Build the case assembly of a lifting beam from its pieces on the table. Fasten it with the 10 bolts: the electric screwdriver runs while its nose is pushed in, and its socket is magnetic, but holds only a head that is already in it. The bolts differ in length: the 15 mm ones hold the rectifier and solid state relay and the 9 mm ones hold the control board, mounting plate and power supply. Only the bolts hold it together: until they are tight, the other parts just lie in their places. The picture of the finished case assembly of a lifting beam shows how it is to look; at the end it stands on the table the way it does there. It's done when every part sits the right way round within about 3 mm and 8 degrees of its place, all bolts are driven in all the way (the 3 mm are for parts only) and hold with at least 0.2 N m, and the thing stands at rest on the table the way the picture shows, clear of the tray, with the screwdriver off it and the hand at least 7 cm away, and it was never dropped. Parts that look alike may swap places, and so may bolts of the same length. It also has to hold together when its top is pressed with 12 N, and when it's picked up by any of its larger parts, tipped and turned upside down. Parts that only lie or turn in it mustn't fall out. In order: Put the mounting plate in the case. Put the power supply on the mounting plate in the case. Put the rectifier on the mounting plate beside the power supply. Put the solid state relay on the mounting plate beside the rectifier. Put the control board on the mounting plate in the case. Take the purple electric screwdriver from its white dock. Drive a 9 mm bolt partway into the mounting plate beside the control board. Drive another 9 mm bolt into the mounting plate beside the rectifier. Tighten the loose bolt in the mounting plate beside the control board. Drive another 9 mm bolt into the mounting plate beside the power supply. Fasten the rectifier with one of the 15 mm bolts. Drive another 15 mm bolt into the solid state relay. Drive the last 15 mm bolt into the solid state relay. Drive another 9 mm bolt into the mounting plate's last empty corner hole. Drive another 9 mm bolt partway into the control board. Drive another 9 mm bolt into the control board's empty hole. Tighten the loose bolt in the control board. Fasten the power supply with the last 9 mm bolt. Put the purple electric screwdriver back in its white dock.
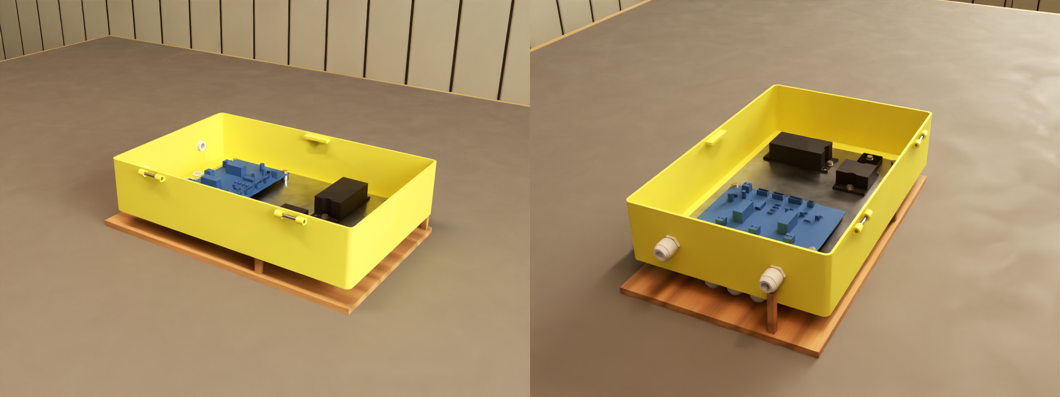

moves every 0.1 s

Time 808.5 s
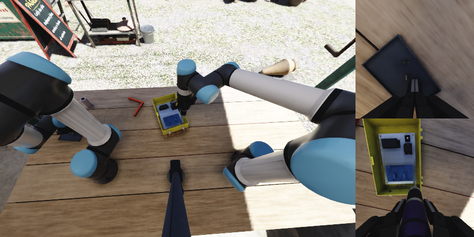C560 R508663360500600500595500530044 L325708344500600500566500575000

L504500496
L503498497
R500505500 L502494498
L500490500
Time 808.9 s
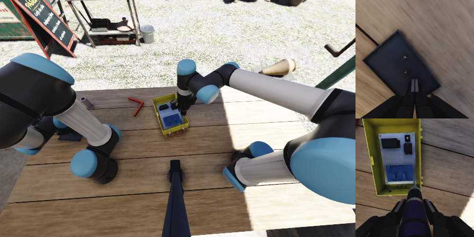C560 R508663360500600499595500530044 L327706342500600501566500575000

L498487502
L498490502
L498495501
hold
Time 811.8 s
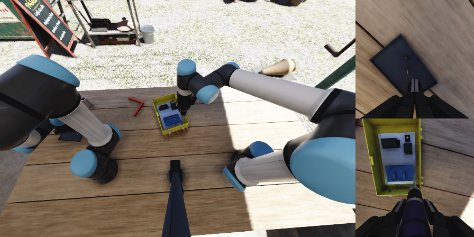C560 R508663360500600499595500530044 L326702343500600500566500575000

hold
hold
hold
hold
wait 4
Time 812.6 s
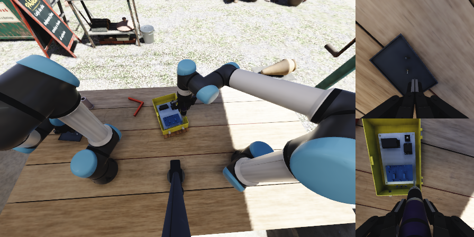C560 R508663360500600499595500530044 L326702343500600500566500575000

L500500500500500500514
R500501500 L500498500500501500508
R500494500 L501495500500503500500
R500487499 L500496501500504500500
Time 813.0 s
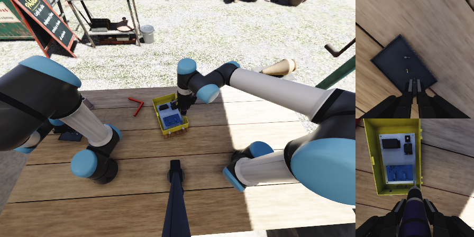C560 R508661360500600499595500530044 L326701343500600500568500573006

R500480499 L500501501
R500475500 L500506500
R500474501 L500509500
R500477501 L500507500
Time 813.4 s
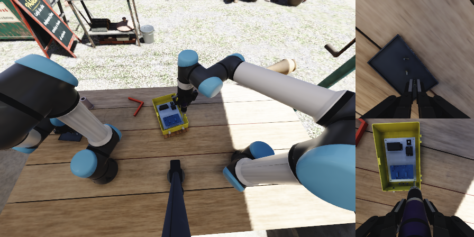C560 R508652360499600500595501530044 L326704343501600500569499572006

R499481500
R499488500
L500500500
hold
R500499500
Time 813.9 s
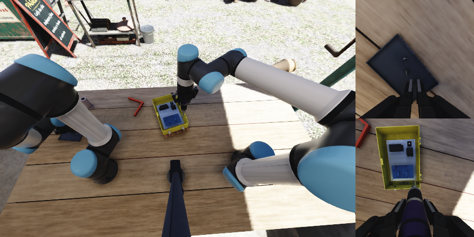C560 R508648360500600500595500530044 L326704343500600500569500572006

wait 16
L500501500
L500504500500498500500
L500507500500497500500
L500508500500498500500
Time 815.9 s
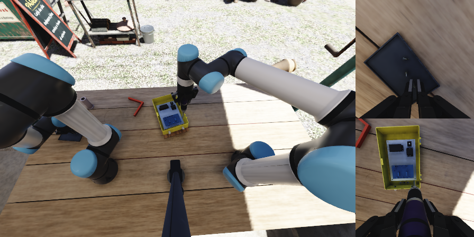C560 R508648360500600500595500530044 L326706343500600500567500574006

L500507500
L500505500
L500504500
L500503500
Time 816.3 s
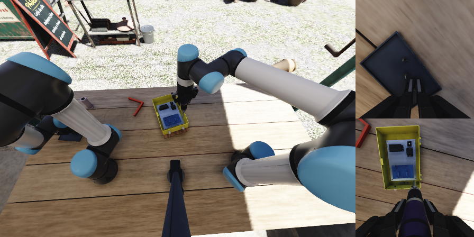C560 R508648360500600500595500530044 L326708343500600500567500574006

L500503500
hold
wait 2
L501501500
hold
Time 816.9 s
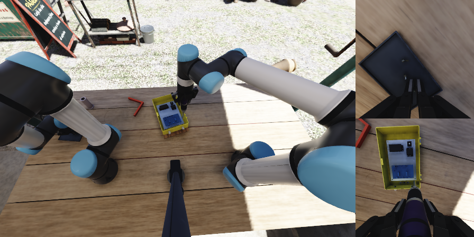C560 R508648360500600500595500530044 L326709343500600500567500574006

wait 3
L500501500500500500495
L500501500501500501500
hold
L500501500501500501500
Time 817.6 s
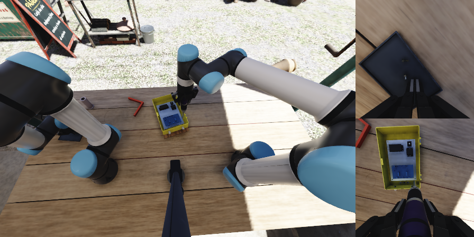C560 R508648360500600500595500530044 L326709343499600501567500574002

L500501500
hold
L500499500
L500496500
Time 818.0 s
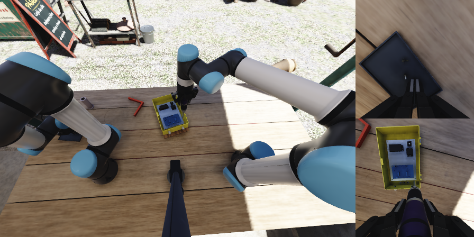C560 R508648360500600500595500530044 L326709343499600502567500574002

L500493500
L500492500
L500494500
hold
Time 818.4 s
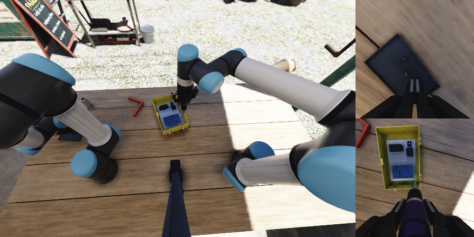C560 R508648360500600500595500530044 L326706343498600502567500574002

hold
hold
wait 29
R500497500 L501499500
R500491500 L501494500
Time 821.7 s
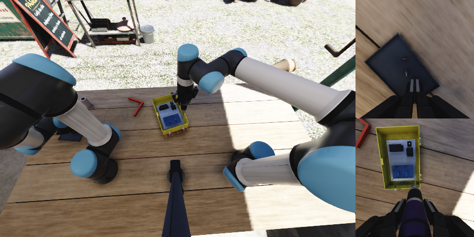C560 R508647360500600500595500530044 L326705343499600502567500574002

R497487500 L504490501
R488487500 L512490502500500499500
R478488501 L522491504500500497500
R466487501 L534491506501501493500
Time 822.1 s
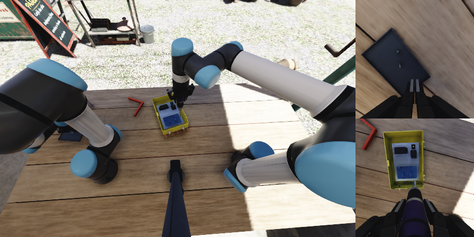C560 R501642360500600500595500530044 L333701344501600502567498574002

R456487501500500500500 L543491507502502488500
R451488500 L548491507503503482500
R450488500 L550492508503503478500
R449488500 L550492509501503477500
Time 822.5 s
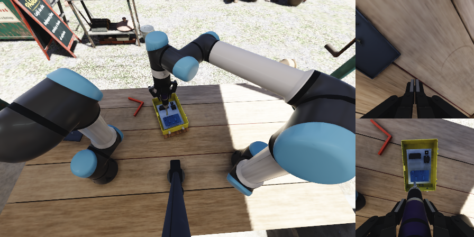C560 R480636360501600500595499530044 L355697348526596505567478571002

R449489500 L550491509499502477500
R450490500 L550491508498501476500
R450490500 L551491507497500476500
R452491500 L551491508495500477500
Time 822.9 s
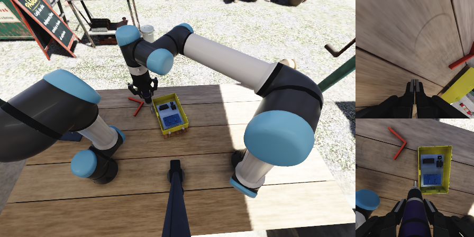C560 R458632360501600500595500530044 L377693351556583501558461572002

R457492500 L551491509494500477500
R468496500 L550491508492499478500
R478499500 L551490508491498478500
R489503501 L550489508489498480500
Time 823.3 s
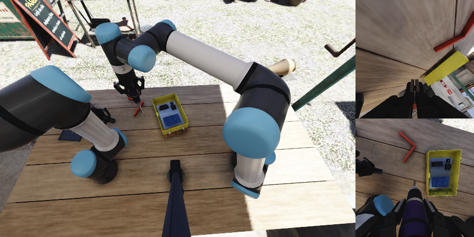C560 R445631360500600500595500530044 L399689355578562492544455578002

R497506501 L549490507488498481500
L549490507487497481500
R500500500 L549490508485496482500
L549490509484497485500
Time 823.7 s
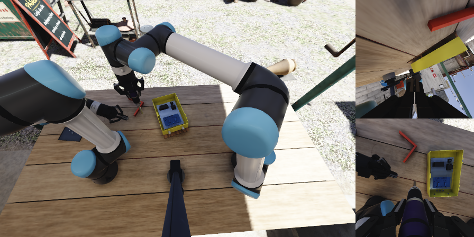C560 R445633360500600500595500530044 L420685358591538484531464588002

L548490509485497487500
L545491508488497490500
L539492507492498493500
L528495505496498496500
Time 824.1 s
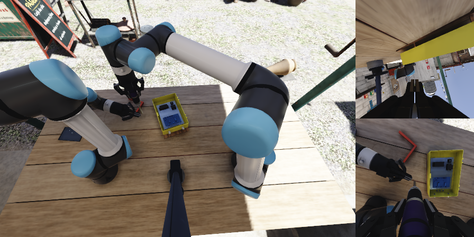C560 R445633360500600500595500530044 L439681361595524481525475593002

L517497503498499498500
L508499502
L502500501
hold
hold
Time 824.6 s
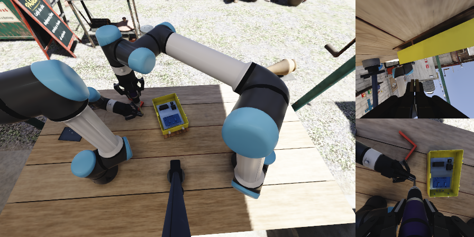C560 R445633360500600500595500530044 L442681362595523481524476594002

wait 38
R500500501
R500501503
R500502503
R500503501 L500499500
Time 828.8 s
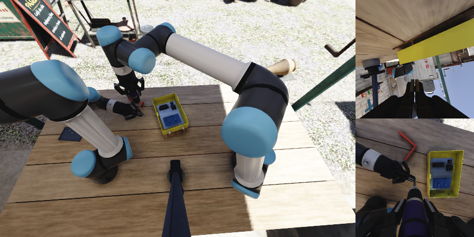C560 R445634361500600500595500530044 L442680362595523481524476594002

R500503500
R500502500
R500501500
R500501500
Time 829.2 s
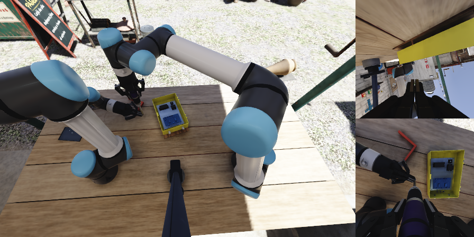C560 R445635361500600500595500530044 L442680362595523481524476594002

R500501500
R500501500
R500499500
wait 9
R500500500
R499500499
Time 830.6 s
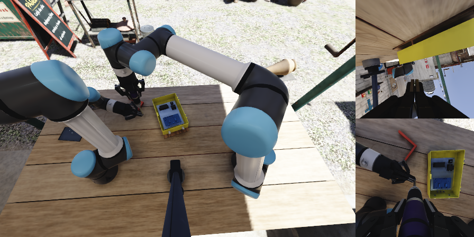C560 R445635361500600499595500530044 L442680362595523481524476594002

hold
R500500498
R500500498
R499500497
